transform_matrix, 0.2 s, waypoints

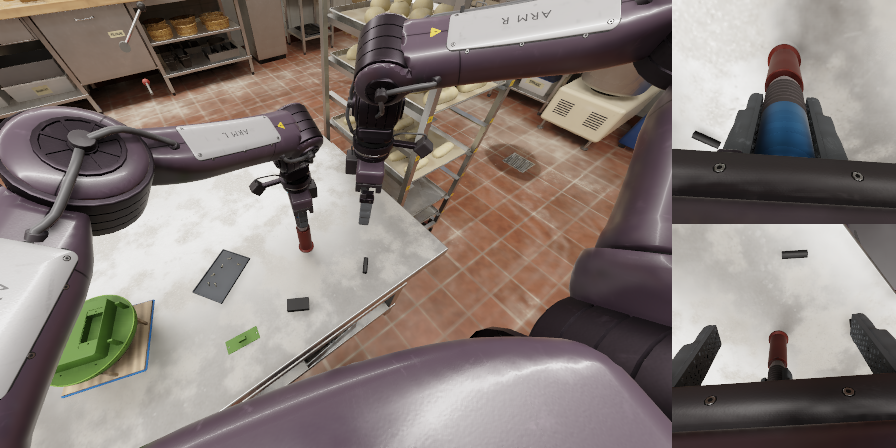R 460 -202 271, 0 0 -100, -91 42 0, 110. L 551 -68 148, 0 1 -100, 100 1 0, 34. Base. Head -18 53. Camera 127 -26 674, 57 -19 -80, -31 -95 0
right matrix: -0.415 -0.910 -0.005 0.460 -0.910 0.415 0.000 -0.202 0.002 0.004 -1.000 0.271; gripper: 0.110
left matrix: -0.007 1.000 -0.002 0.551 1.000 0.007 0.008 -0.068 0.008 -0.002 -1.000 0.148; gripper: 0.034
base: 0.000 0.000 0.000
head: -0.317 0.924

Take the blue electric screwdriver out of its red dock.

right matrix: -0.415 -0.910 -0.004 0.460 -0.910 0.415 -0.001 -0.202 0.002 0.003 -1.000 0.272
left matrix: -0.006 1.000 -0.006 0.551 1.000 0.007 0.010 -0.067 0.010 -0.006 -1.000 0.167; gripper: 0.000
